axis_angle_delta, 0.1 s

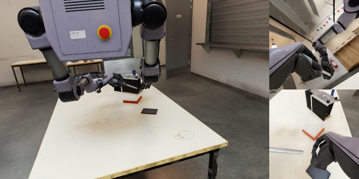R 553 -176 150, -40 43 -81, 91 5 -42, 0, tips 16 41 108, 21 52 109, 5 44 65, -12 42 58, -28 39 53. L 501 -38 247, 31 -83 -45, -9 45 -89, 25, tips 14 -18 124, 21 -57 126, 5 -58 125, -12 -43 56, -28 -40 50. Base. Camera -680 -143 591, 94 1 -33, -1 -100 -7

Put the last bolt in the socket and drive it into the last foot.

right position: 0.0 0.0 0.0; rotation: 0.24 -0.91 -0.33 0.8; thumb: 0.1 0.2 -0.1; index: 0.0 -0.4 -0.3; middle: 0.0 0.0 0.0; ring: 0.0 0.0 0.0; little: 0.0 0.0 0.1
left position: 0.0 0.0 0.1; gripper: 1.0; thumb: 0.5 -4.5 -1.8; index: -0.2 2.5 -1.2; middle: 0.0 1.8 -1.1; ring: 0.0 0.0 -0.1; little: 0.0 0.0 0.0
base: 0.0 0.0 0.0
